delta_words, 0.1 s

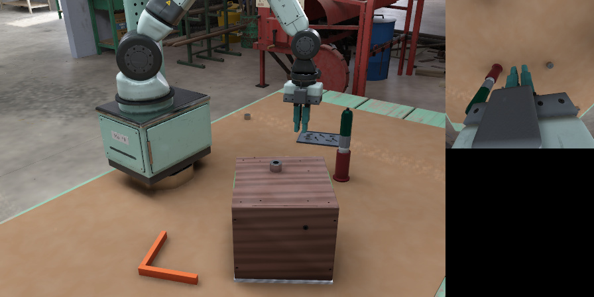R 194 461 1035, -3 100 -7, -93 0 36, 10. Camera 634, -2 45 89, 100 4 0

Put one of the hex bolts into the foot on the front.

R right 18 down 18 away 46 tipnear 8 ccw 6 tipleft 2
